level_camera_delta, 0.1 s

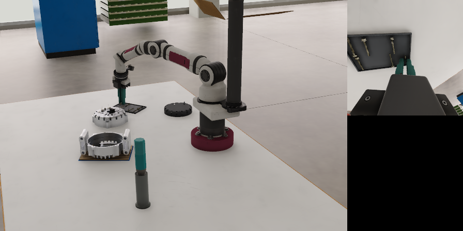R -273 781 2215, -6 96 26, -80 -20 57, 8. Camera 1561, -1 36 93, 100 2 0

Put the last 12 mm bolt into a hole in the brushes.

R500499500500500500492
